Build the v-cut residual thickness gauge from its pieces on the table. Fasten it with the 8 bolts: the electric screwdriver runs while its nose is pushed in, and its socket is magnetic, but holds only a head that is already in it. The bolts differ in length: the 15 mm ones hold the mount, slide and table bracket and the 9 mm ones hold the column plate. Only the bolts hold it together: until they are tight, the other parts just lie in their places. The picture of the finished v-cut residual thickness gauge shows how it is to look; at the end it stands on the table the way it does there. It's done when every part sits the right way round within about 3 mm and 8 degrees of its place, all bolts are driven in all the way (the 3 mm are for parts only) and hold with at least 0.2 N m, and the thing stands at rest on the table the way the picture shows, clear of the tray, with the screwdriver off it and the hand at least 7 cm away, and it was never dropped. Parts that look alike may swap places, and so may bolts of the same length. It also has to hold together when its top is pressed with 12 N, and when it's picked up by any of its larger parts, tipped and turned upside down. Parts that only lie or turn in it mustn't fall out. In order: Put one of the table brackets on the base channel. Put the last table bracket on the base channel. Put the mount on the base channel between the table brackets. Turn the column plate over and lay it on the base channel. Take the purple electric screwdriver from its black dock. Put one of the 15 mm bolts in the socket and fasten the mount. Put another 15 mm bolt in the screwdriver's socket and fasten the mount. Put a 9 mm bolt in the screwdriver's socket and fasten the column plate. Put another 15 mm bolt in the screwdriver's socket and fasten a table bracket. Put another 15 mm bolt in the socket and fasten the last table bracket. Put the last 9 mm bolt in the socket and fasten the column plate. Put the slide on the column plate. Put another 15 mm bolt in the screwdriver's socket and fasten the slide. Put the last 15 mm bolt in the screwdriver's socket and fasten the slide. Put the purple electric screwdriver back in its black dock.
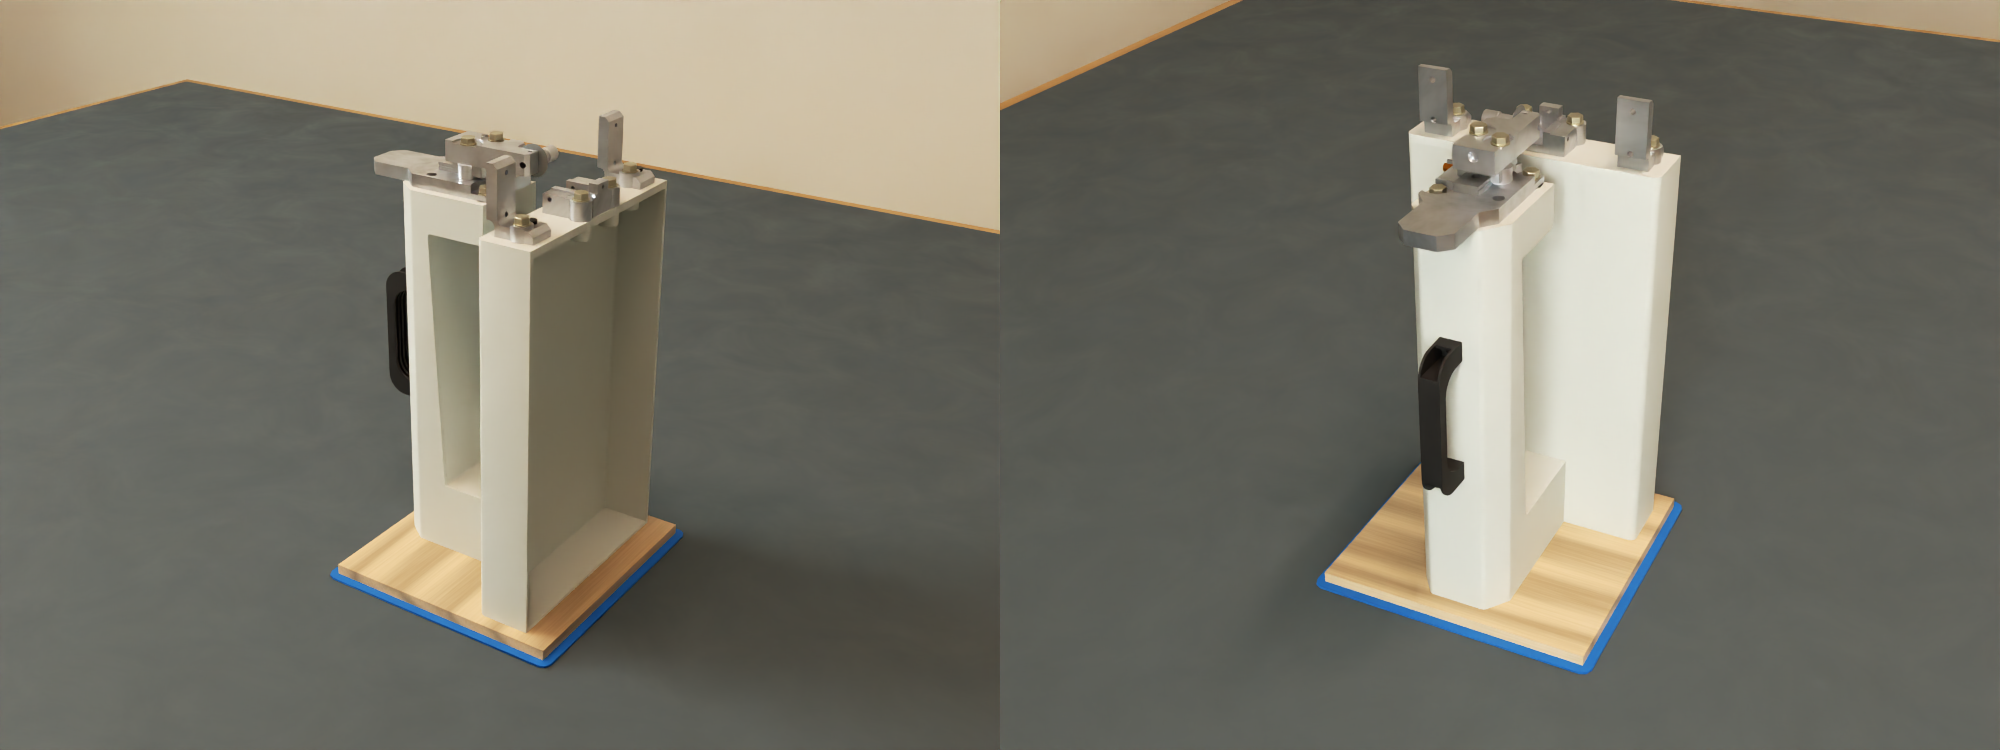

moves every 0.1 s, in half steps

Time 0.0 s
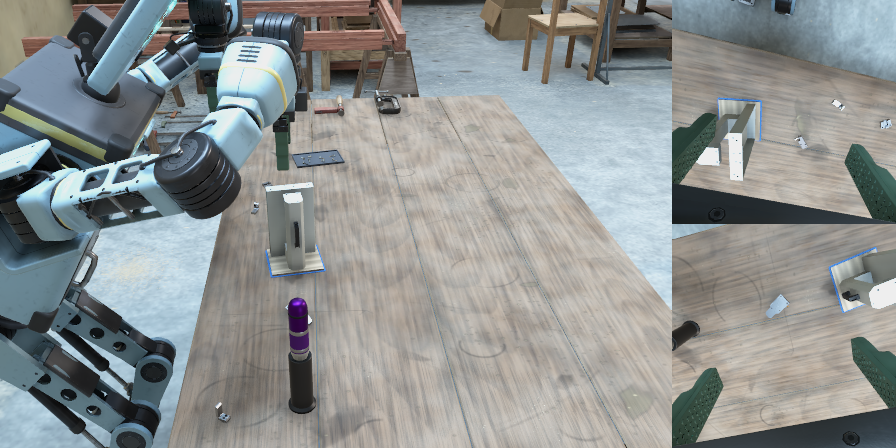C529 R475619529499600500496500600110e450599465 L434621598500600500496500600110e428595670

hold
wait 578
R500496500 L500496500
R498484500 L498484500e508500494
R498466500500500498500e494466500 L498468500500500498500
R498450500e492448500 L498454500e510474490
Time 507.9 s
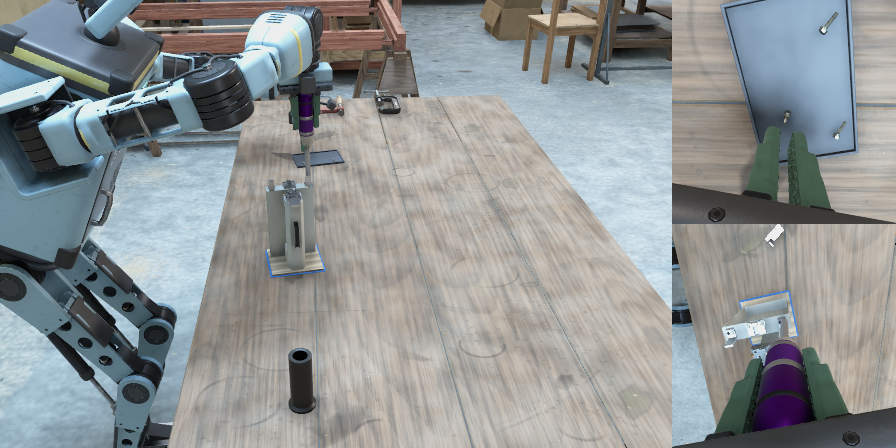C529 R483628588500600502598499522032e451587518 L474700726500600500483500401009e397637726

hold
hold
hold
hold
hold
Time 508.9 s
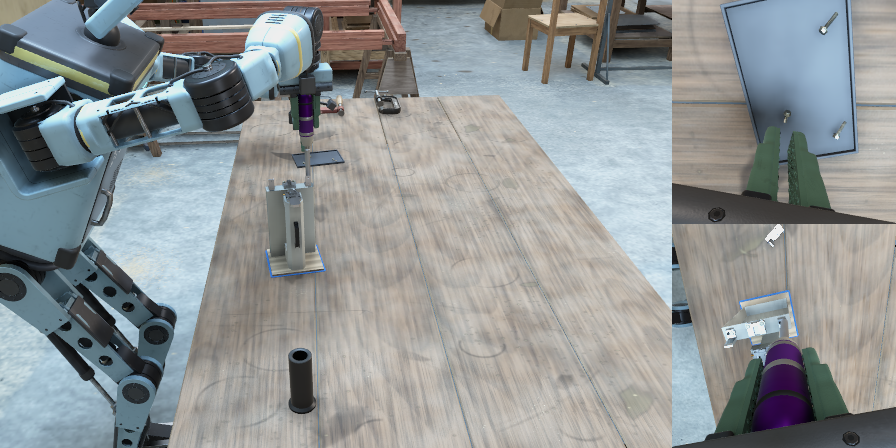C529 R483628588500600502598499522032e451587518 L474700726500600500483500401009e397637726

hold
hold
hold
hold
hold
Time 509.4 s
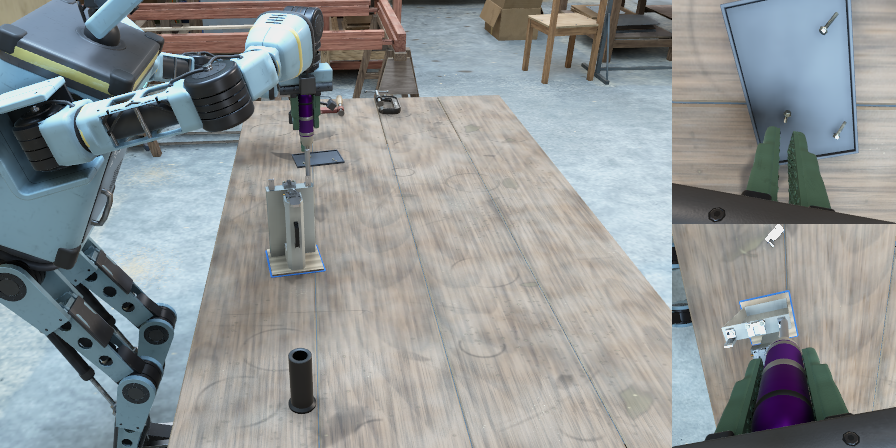C529 R483628588500600502598499522032e451587518 L474700726500600500483500401009e397637726

hold
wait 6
R500498500
R500484500
R500474500
R498464500
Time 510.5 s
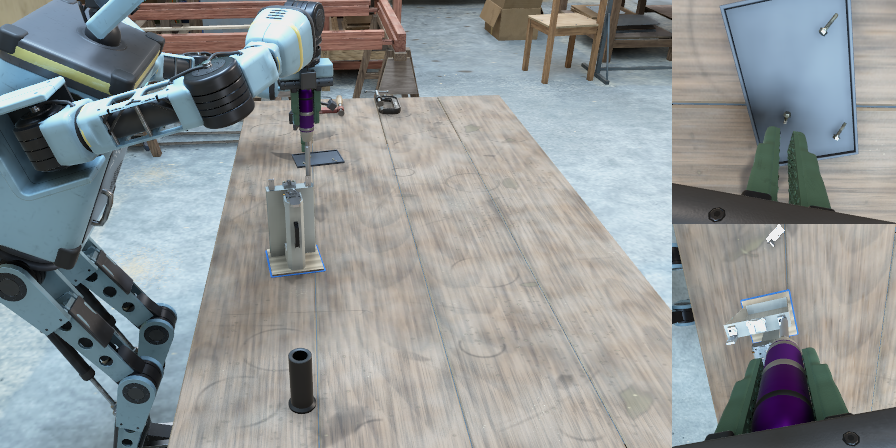C529 R483626588500600501598500522032e451586518 L474700726500600500483500401009e397637726

R498462500
R498462500
R486462507
R467468517
R447472528
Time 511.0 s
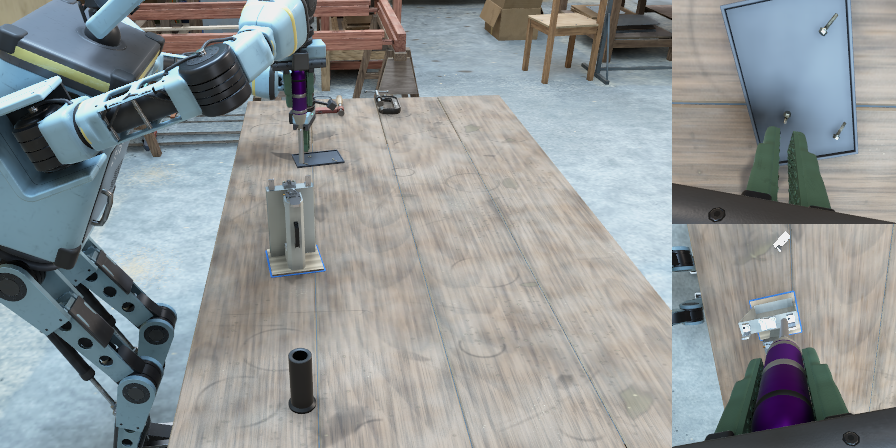C529 R478615590500600501598500522032e449581520 L474700726500600500483500401009e397637726

R435476533
R441482532
R455486522
R473492513
hold
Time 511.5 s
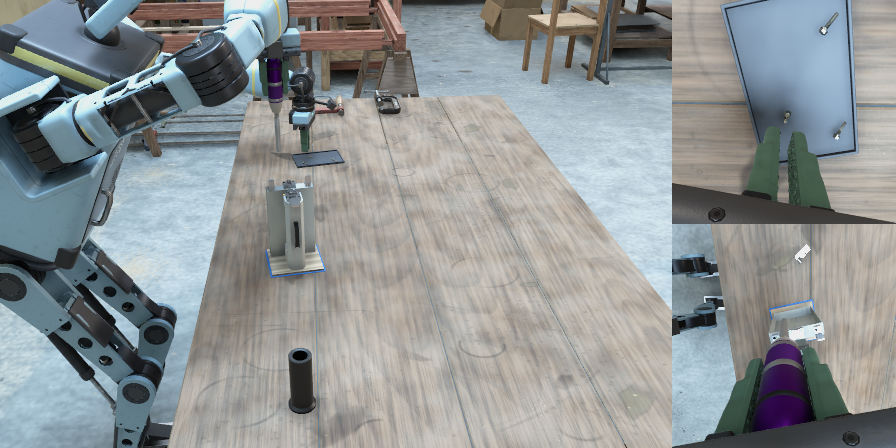C529 R466612596500600501598500522032e448578523 L474700726500600500483500401009e397637726

hold
hold
hold
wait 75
L500506500
L500510500
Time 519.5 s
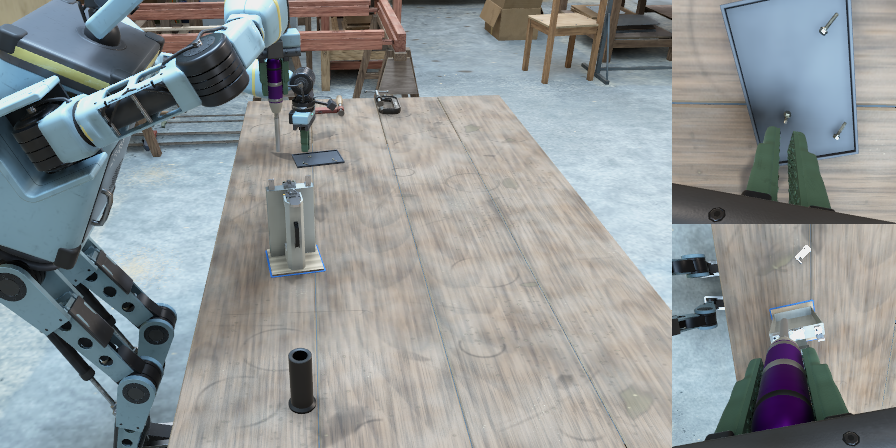C529 R466612596500600501598500522032e448578523 L474700726500600500483500401009e397637726

L500512500
L502512500
L502512498
L502512498
L500512500
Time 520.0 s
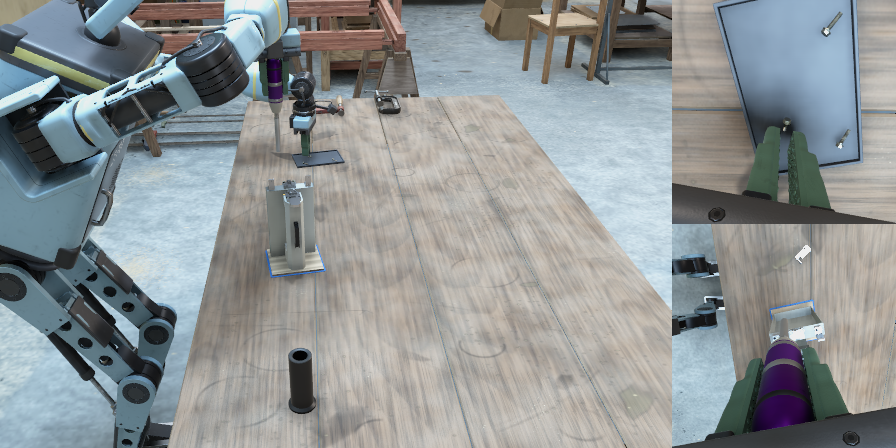C529 R466612596500600501598500522032e448578523 L475704726500600500483500401009e398638725

L500512500
L500510500
L500510500
L500510500
hold
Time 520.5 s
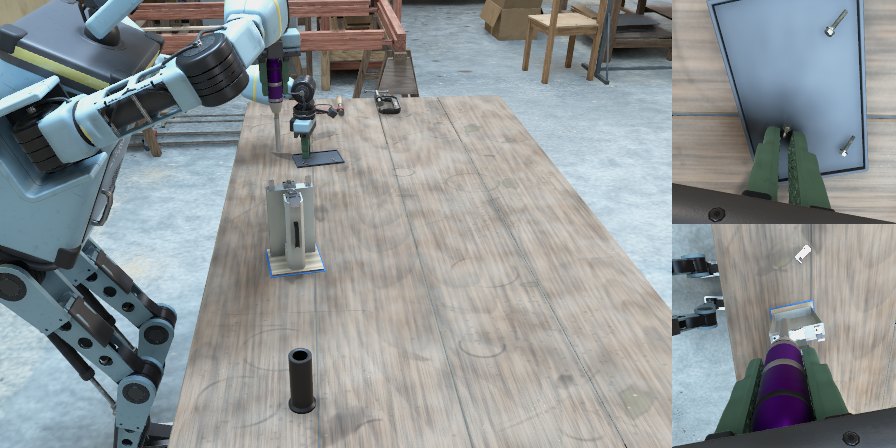C529 R466612596500600501598500522032e448578523 L475706726500600500483500401009e398639724

L500500500
hold
hold
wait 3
L500500500500500500491
hold
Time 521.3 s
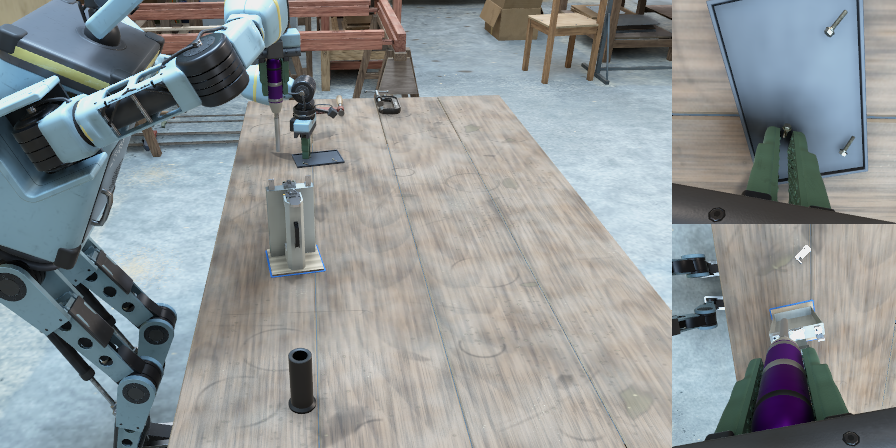C529 R466612596500600501598500522032e448578523 L475706726500600500483500401007e398639724

hold
hold
hold
hold
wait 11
L500498500500500500508
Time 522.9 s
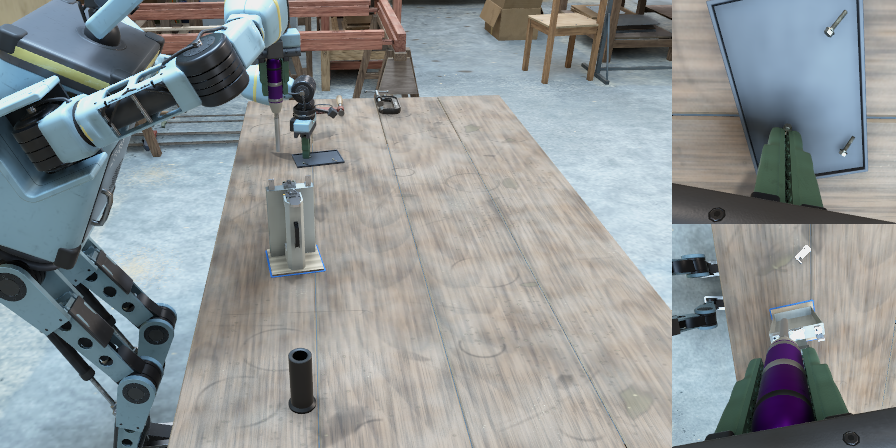C529 R466612596500600501598500522032e448578523 L475706726500600500483500401002e398639724

L500486500
L500472498
L499466484496502498500
L496468464492506494500
L493470436486508489500
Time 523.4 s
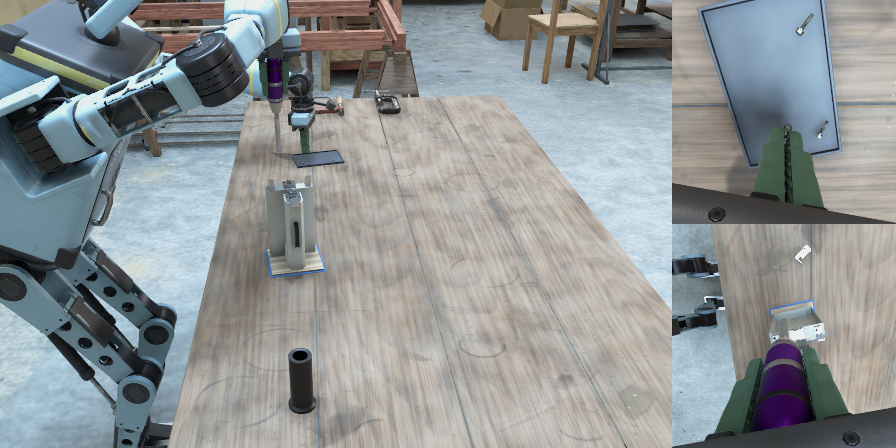C529 R466612596500600501598500522032e448578523 L474699721504600496480497402002e396637726

L492470414483512485500
L490470398479514483500
L490466394475516479500
L491464392473516477500
L491462392473518475500
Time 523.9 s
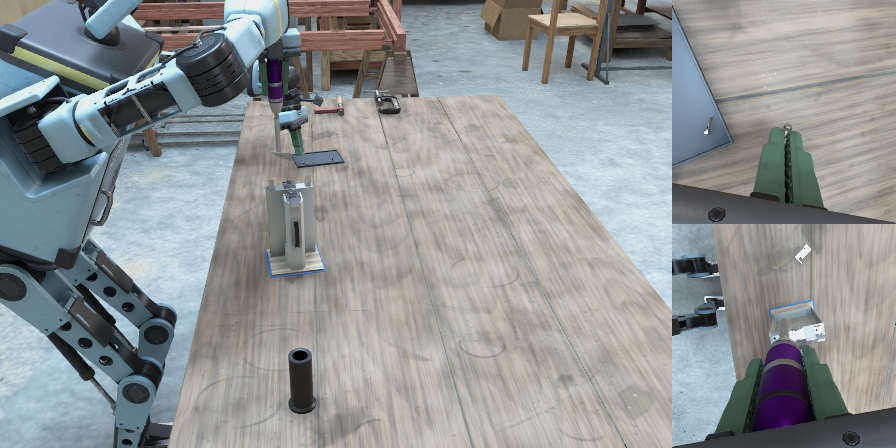C529 R466612596500600501598500522032e448578523 L472690693520595474465482408002e388635730

L489462391473518471500
L489460391473518469500
L488458393473518469500
L490456394475518467500
L492456394475516465500
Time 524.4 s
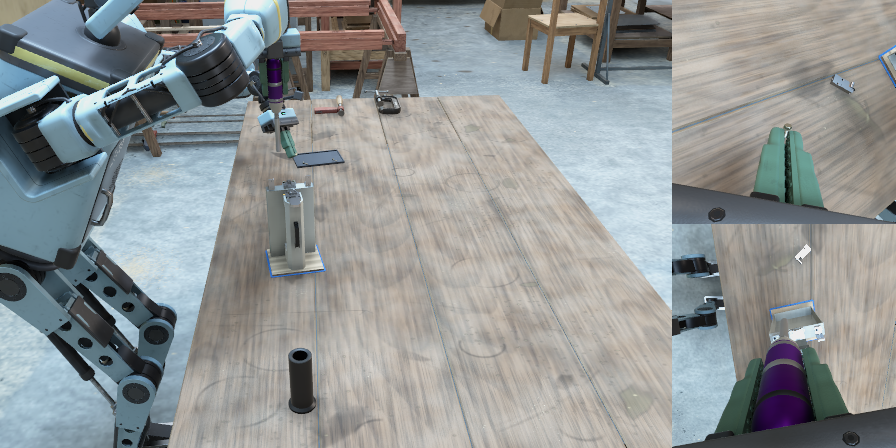C529 R466612596500600501598500522032e448578523 L469679664539577450445476420002e382634732

L493456392475514465500
L493456392476514463500
L492456394476514463500e504532488
L490458396478512463500
L490458396480510463500
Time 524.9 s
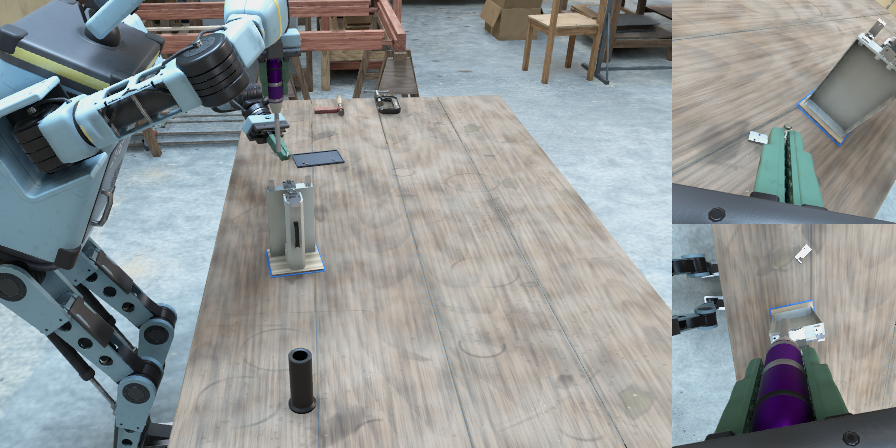C529 R466612596500600501598500522032e448578523 L467667636553549431428482433002e382642729

L490456396481508465500
L492456396481506465500
L492456398483506467500
L490458400483504469500
L496464406487504473500
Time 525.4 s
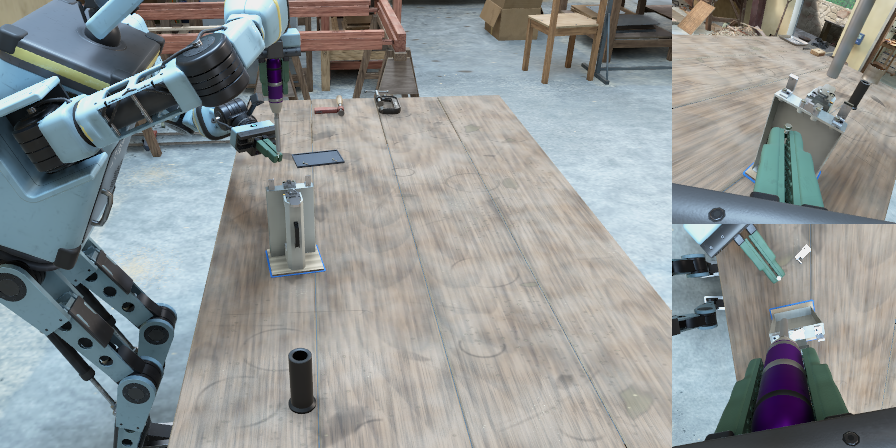C529 R466612596500600501598500522032e448578523 L464656608559520422421495439002e386665712

L504468416489502478500e521562419
L511478436493500484500
L516486457496500492500
L511494478498502496500
hold
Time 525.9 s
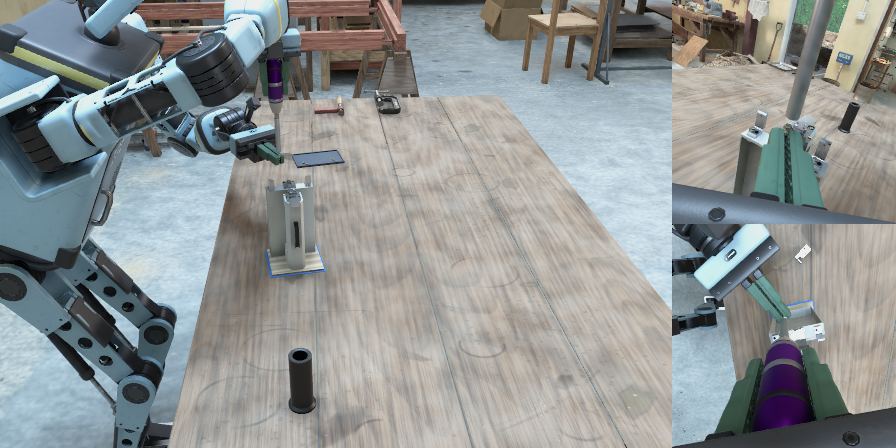C529 R466612596500600501598500522032e448578523 L467651596560510421420500440002e392676697

hold
hold
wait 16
R500502502
R500506504
R500508504
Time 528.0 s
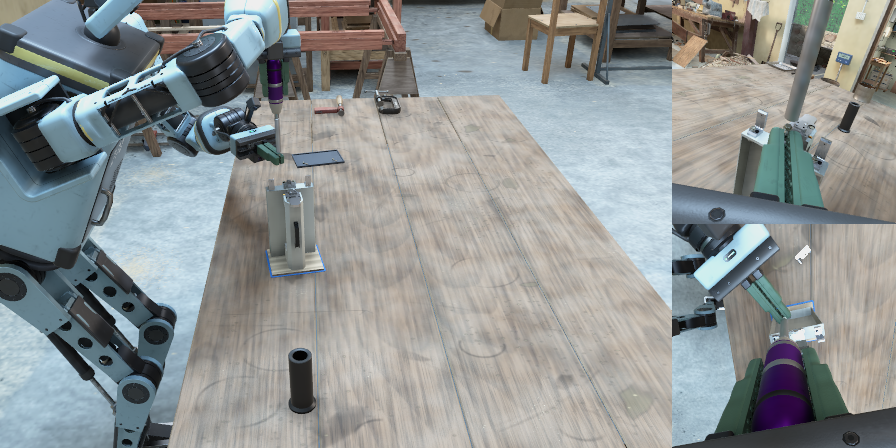C529 R466613596500600501598500522032e448578523 L467651596560510421420500440002e392676697

R500508502
R500508500
R500508498
R500510500
R500512500 L500496500500500500508
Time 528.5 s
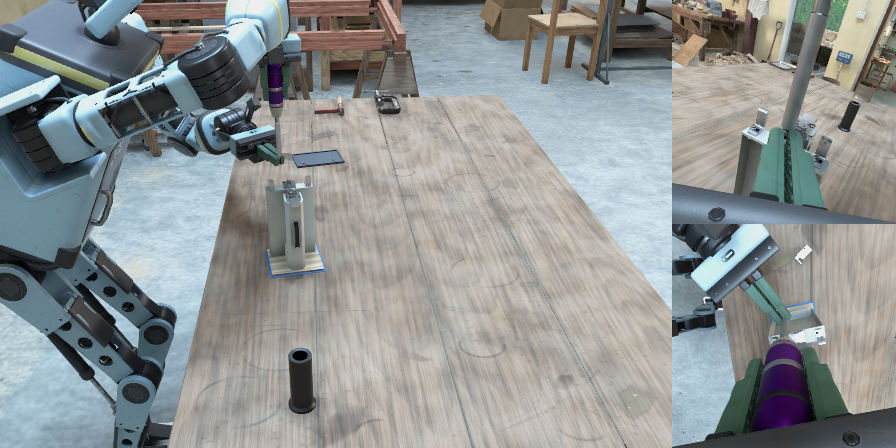C529 R466615597500600501598500522032e449579523 L467652596560510421420500440003e392675697

R498512500
R498514500
hold
hold
R500500500 L500494498
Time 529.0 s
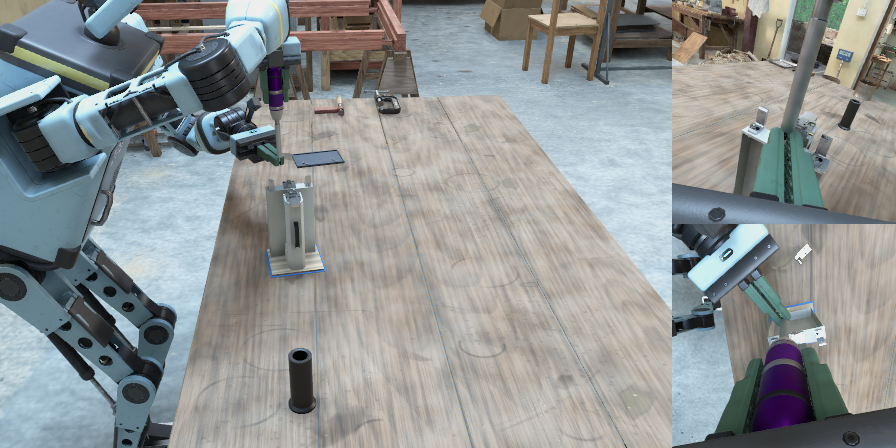C529 R466616596500600501598499522032e449580523 L467652596560511421420500440003e392675697

R500492500
R498492500
hold
hold
hold
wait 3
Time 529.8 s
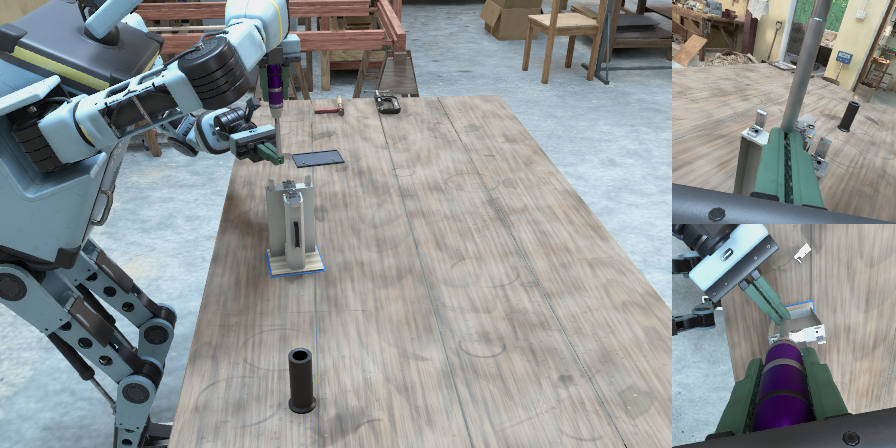C529 R466615596501600501598499522032e449579523 L467651596560511421420500440002e392676697

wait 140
L500500500500500500514
L500500500500500500507
hold
R500498500
hold
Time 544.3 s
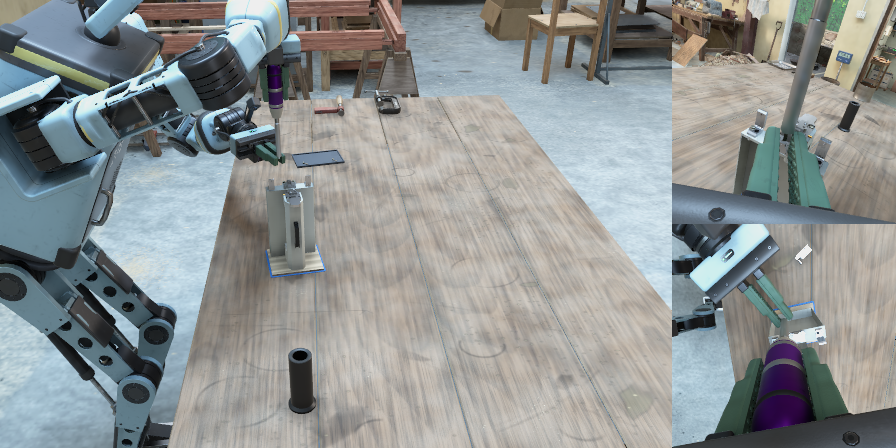C529 R466615596500600501598500522032e449579523 L467651596560511421420500440009e392675697

L492500512
R500498500 L483500525
L481504531500498506500
R500498500 L487512529499496514504
R506502488 L501528528503492532500e497490516
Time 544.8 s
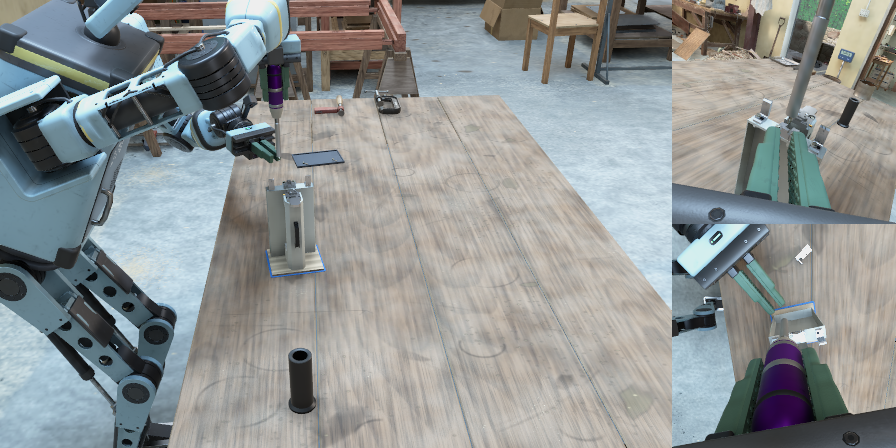C529 R466615596500600501598500522032e449579523 L464652601560512421421498439009e387674702

R515506473 L513544527506488550504
R528512449 L519552525507482560500
R539516430 L519556523507478564504
R539518428500500502500 L519552523507472564500e543504472
R535520435 L519550525509468564504
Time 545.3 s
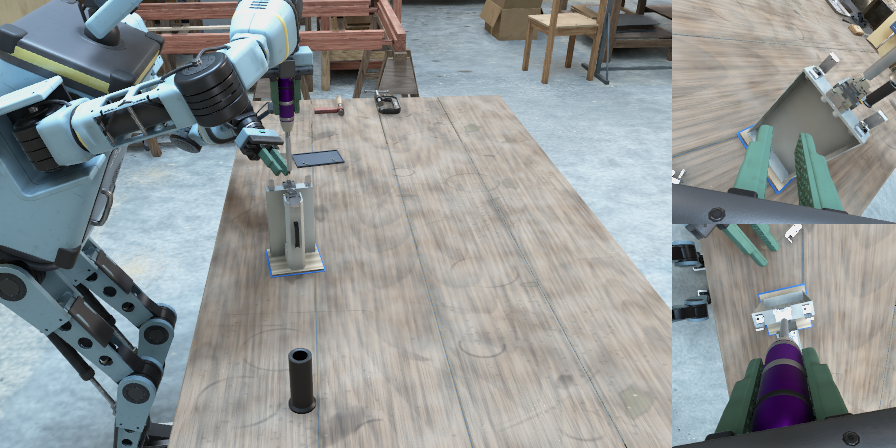C529 R474619583499600502598500522032e449583512 L468666608556549434445463425021e394674699

R524526457 L517548525511464561500
R513528477 L517546525514460559503
R504518492 L515546525516456555500
R500506498 L515544525518454553500
L515544525518452549500e554484458
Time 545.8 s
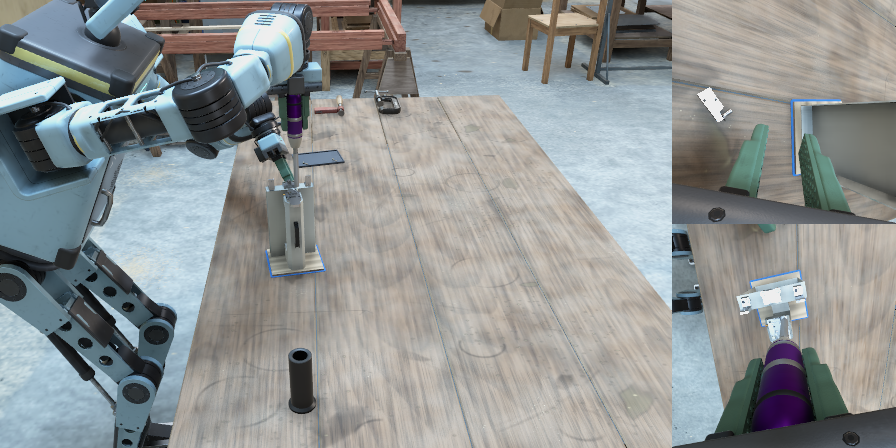C529 R477625576499600501598501522032e449587506 L473678615541582460500457410028e408673687

L515544523520450545500e559466478
L515544525522446541500e562452491
L515546527524444539505e562448493
L515546527527448533500e558448490
L513546523527452527497e551452488
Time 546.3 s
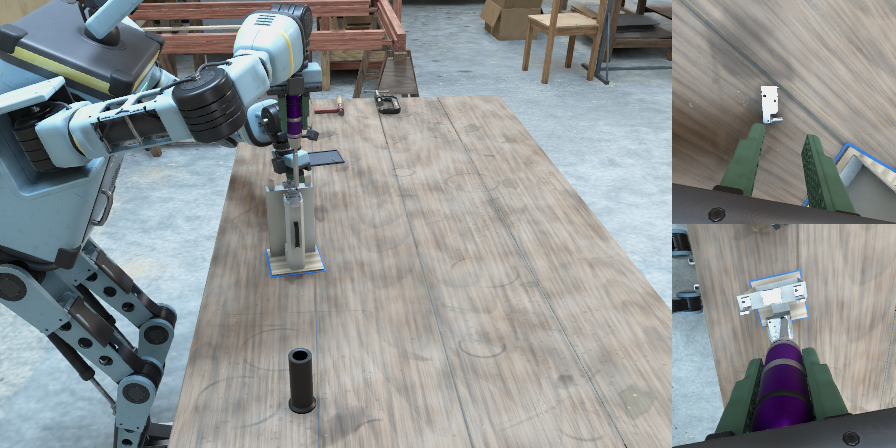C529 R477625576499600501598501522032e449587506 L477691621518598494555485418033e424662683

L509542516519464519500e536462492
L503536512512476510500e520476497
L500522506506488504500
hold
hold
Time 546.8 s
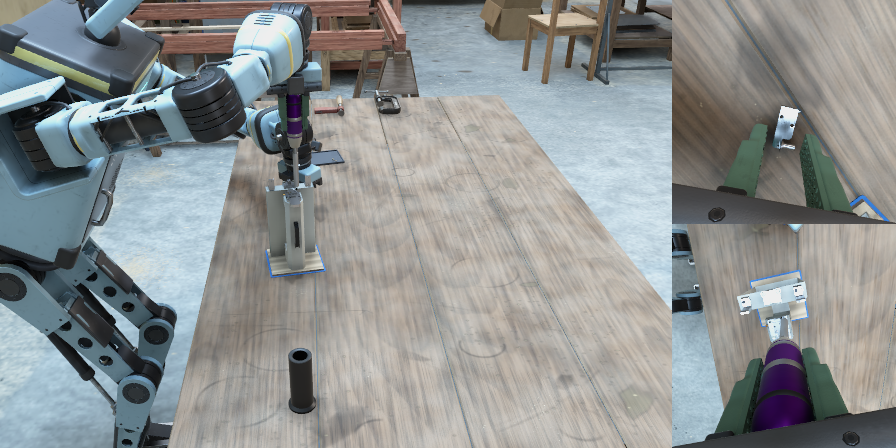C529 R477624576499600501598500522032e449587506 L478698624508599507571500430030e429657681

L500500500
hold
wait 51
R500502502
R502506502
hold
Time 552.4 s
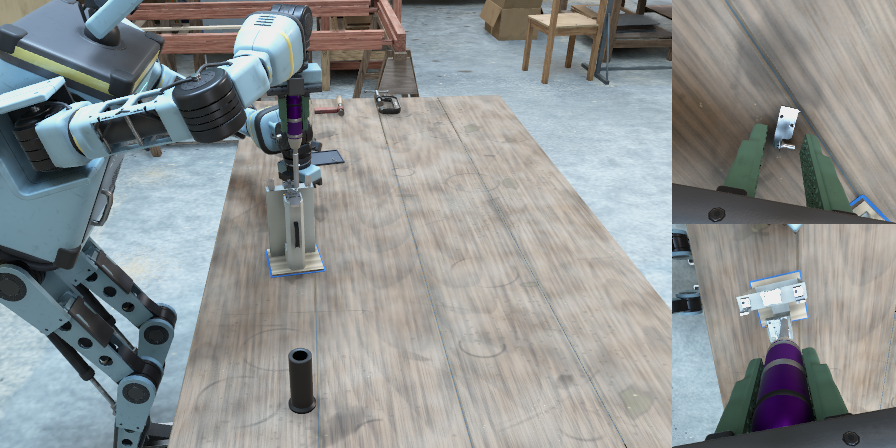C529 R477625577499600501598501522032e449588506 L478698624508599507571499429030e429657681

R500502498
R498502498
R498502500
R500502502
R500502502
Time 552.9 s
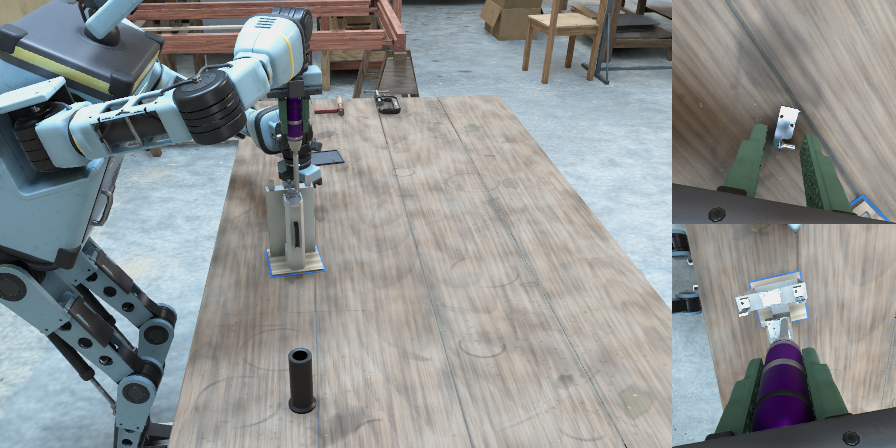C529 R477626577499600501598500522032e449588506 L478698624508599507571499429030e429657681

R500502500
R500504500
hold
hold
hold
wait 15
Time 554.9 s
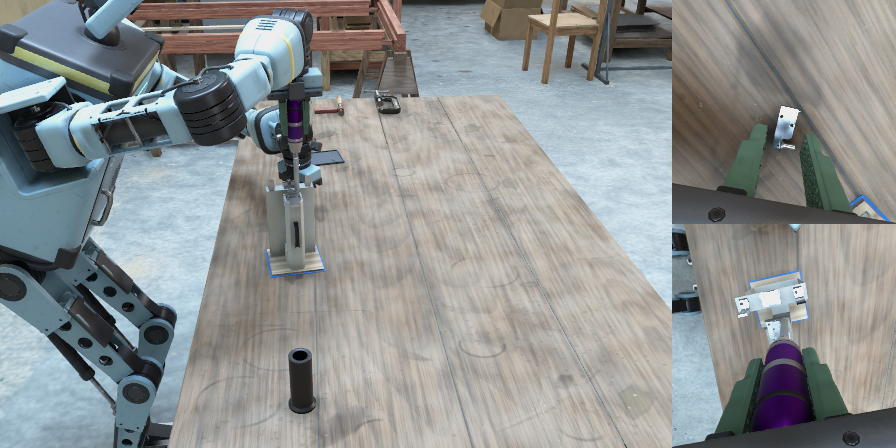C529 R477627577499600501598501522032e449589506 L478698624508599507571499429030e429657681

hold
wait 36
R500500500
R500504500
R500508500
R500514500
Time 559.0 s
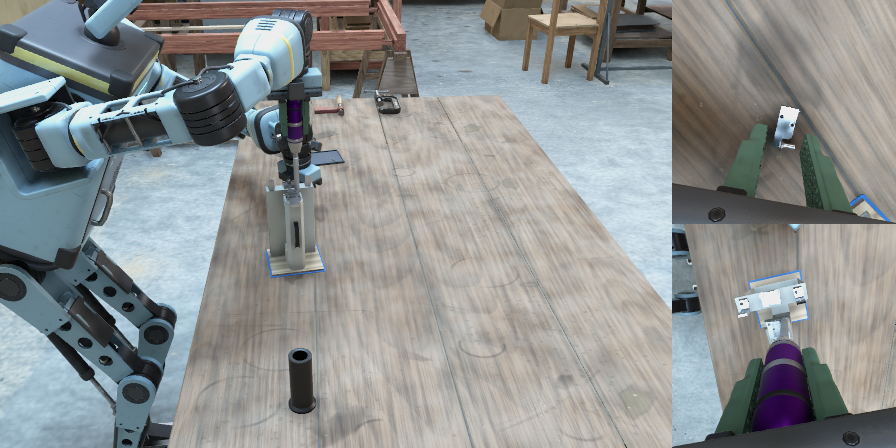C529 R477628577499600501598500522032e449589506 L478698624508599507571499429030e429657681

R500514500
hold
hold
hold
R500510500
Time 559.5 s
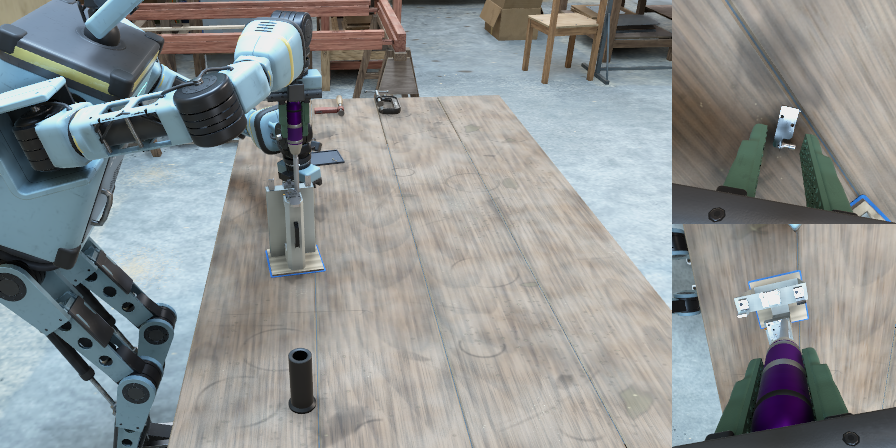C529 R477628577499600501598500522032e449589506 L478698624508599507571499429030e429657681

hold
hold
R500510500
hold
R502510500
